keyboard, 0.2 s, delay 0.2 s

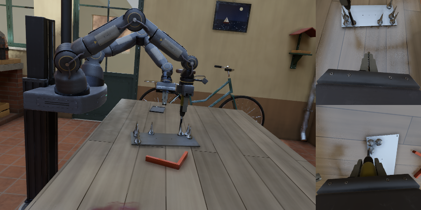R 152 271 1120, 0 100 1, 15 1 -99, 35. L 65 294 1307, -2 80 -60, -100 -1 2, 2. Base. Camera 415, 2 23 97, 100 -9 0

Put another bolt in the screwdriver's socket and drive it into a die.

R> a2 r40 s6 i4 x34 L> x1
